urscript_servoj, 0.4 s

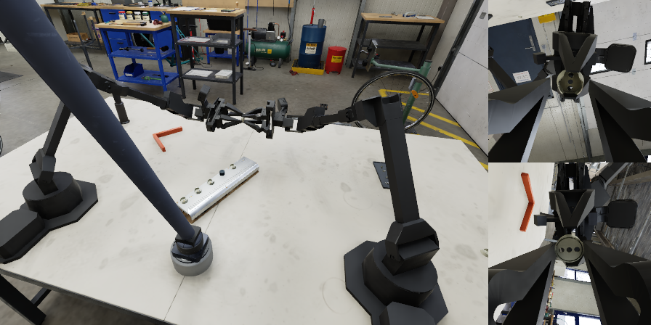R joints 32 38 84 107 64 -52, 471 -12 161, -1 100 -1, -26 1 97, 22. L joints 33 37 86 111 63 -144, 465 7 165, 1 -100 1, 97 2 25, 33. Camera -310 -211 571, 77 20 -60, 26 -97 1
servoj([0.5516, 0.6704, 1.4727, 1.8732, 1.1159, -0.9010]) # right
rq_move(168) # right
servoj([0.5737, 0.6530, 1.5095, 1.9344, 1.0971, -2.5061]) # left
rq_move(128) # left

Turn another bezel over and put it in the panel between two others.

rq_move(174) # right
servoj([0.5745, 0.6540, 1.5077, 1.9355, 1.0960, -2.5061]) # left
rq_move(139) # left
